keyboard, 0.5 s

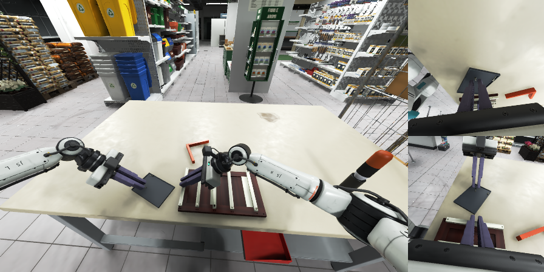R -80 481 318, -75 66 5, 6 0 100, 9. L -251 491 314, 65 76 1, -2 0 100, 11. Base. Head 4 38. Camera 519, 0 61 79, 100 0 0

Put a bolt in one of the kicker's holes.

L> f8 w1
